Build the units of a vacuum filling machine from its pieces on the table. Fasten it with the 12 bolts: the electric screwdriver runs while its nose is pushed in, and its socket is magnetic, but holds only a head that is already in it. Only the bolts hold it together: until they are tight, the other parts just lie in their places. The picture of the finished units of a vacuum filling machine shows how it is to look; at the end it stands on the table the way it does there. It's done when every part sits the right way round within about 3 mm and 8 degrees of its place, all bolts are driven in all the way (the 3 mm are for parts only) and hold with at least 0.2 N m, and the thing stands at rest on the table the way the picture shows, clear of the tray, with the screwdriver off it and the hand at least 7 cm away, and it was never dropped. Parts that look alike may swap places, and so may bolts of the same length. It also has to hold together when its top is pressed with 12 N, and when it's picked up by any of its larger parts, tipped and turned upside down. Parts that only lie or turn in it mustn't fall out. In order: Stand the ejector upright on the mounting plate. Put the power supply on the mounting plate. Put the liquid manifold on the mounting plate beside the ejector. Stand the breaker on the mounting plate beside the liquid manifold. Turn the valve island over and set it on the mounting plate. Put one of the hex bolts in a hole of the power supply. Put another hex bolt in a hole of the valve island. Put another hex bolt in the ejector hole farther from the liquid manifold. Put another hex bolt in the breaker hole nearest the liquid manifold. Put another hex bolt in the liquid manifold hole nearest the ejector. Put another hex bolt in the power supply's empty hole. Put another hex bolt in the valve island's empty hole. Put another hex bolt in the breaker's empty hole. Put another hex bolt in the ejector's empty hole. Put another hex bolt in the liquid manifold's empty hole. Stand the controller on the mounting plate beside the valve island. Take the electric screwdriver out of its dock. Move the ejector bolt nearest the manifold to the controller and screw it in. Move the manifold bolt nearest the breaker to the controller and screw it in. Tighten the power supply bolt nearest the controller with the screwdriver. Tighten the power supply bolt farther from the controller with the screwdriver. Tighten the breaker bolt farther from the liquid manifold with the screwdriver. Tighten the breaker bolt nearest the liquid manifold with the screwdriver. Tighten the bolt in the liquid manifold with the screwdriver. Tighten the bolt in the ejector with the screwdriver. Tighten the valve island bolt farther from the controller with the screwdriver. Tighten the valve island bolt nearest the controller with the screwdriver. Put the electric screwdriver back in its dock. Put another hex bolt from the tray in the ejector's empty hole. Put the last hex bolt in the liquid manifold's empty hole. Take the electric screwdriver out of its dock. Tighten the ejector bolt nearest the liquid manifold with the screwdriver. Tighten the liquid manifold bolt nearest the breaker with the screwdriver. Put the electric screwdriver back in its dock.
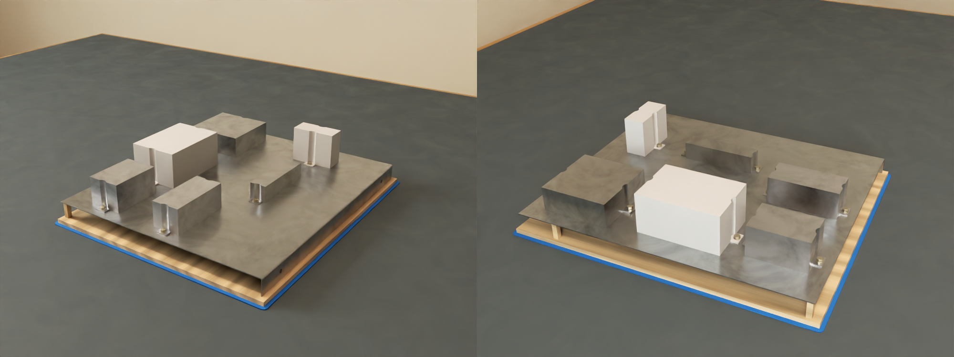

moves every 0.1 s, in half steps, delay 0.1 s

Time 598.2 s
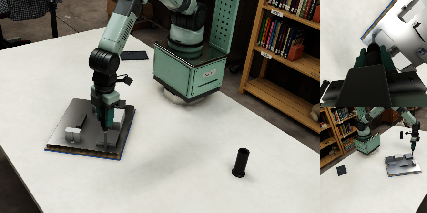C534 R466694505500600500428500569033e497582559

hold
R500508498
hold
hold
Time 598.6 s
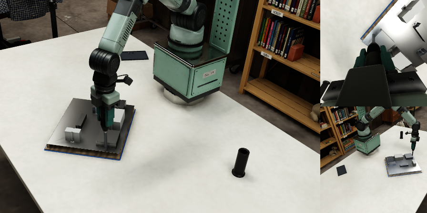C534 R466694505500600501428500569033e497582559

R502510500
hold
hold
hold
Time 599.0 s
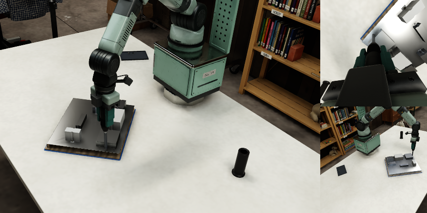C534 R466694505500600500428500569033e497582559

hold
hold
hold
hold
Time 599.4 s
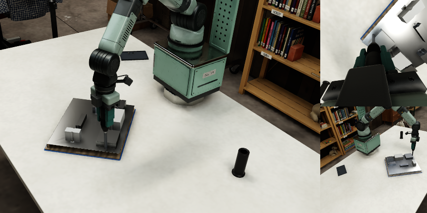C534 R466694505500600500428500569033e497582559

hold
hold
hold
hold
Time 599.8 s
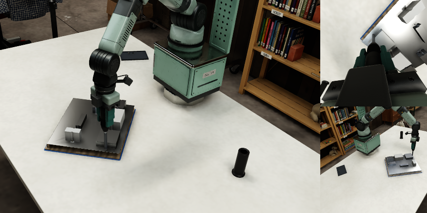C534 R466694505500600500428500569033e497582559

hold
hold
hold
Re505504493
hold
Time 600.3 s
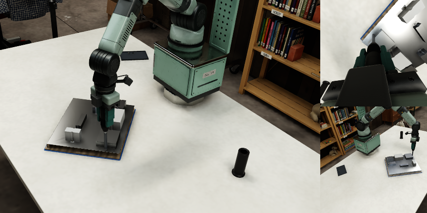C534 R466694505500600500428500569033e497582558

R502508498
hold
hold
hold
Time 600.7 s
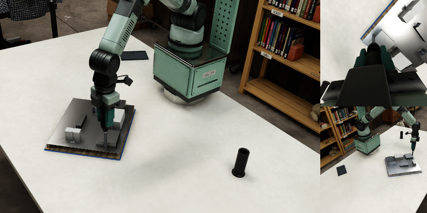C534 R466694505500600501428499569033e498582558

R500500498
R502486498
R501466496
R501446492
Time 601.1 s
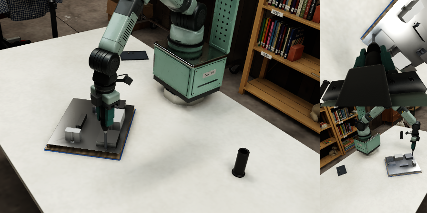C534 R466692505500600500428500569033e499580559

R483444495498516500500
R463456502500536500500
R443470510500554498500
R437480511500564498500
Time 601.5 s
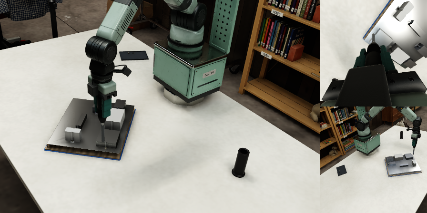C534 R461682505500600499442501581033e498578561

R435486513500566500500
R433488513500568500500
R433488513500568500500
R433488515502568500500
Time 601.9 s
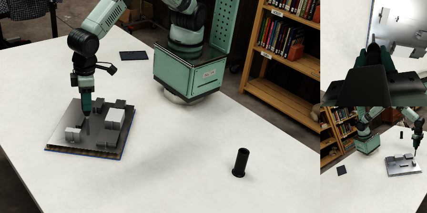C534 R446679508501600499489501599033e494582561

R441498512502558500500
R456514511500544500500
R472532507500528500500
R487544504500512500500
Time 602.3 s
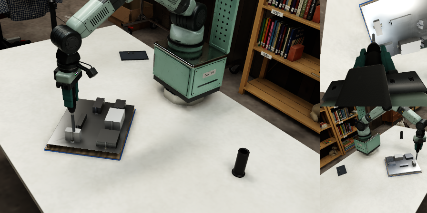C534 R435680510501600500528500596033e490588559

R496546499
R498536498500500502500
R500524500
hold
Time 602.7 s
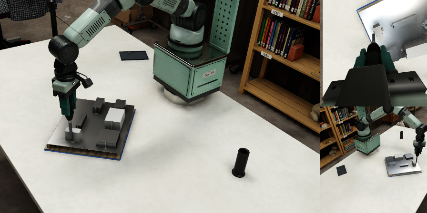C534 R434690510500600500531500595033e489592557

hold
hold
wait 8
R499500504
R501502508
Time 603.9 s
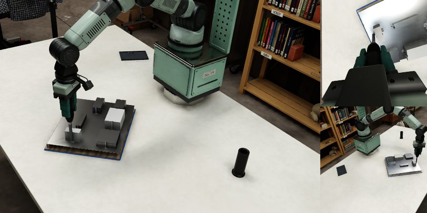C534 R434690511500600500531500595033e489592557

R501504508
R501504504500498500500
R500502500
hold
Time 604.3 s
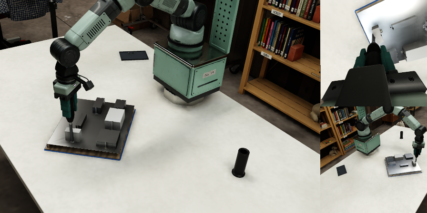C534 R434691512500600500530500595033e488592557

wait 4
R500500500
R500502500500492500500
R498504502500478500500
R496504499500466500500
